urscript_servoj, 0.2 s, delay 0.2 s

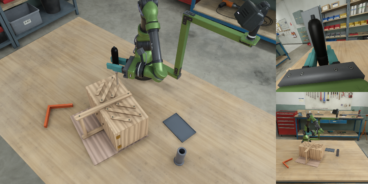R joints -44 15 4 119 -127 143 -98, 308 55 1074, 35 -94 0, -94 -35 -1, 34. Camera 813 622 1745, -50 -41 -76, -63 77 0
servoj([-0.7729, 0.2550, 0.0771, 2.0807, -2.2123, 2.4983, -1.7190])
rq_move(162)

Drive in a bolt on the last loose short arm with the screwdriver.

servoj([-0.7677, 0.2642, 0.0798, 2.0845, -2.2086, 2.4932, -1.7031])
rq_move(254)
